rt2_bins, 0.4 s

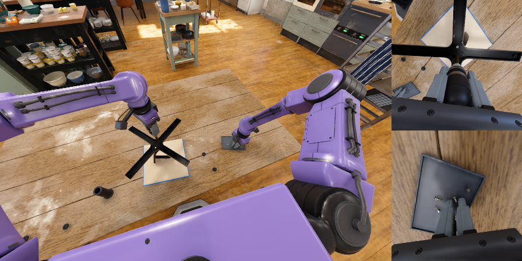R 422 -364 17, -2 7 -100, -98 -22 0, 10. L 459 71 310, 0 0 -100, 82 58 0, 35. Base. Camera 118 -19 751, 54 -15 -83, -27 -96 0

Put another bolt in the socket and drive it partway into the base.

0 128 128 129 128 128 128 228 128 128 131 128 128 128 188 128 128 128
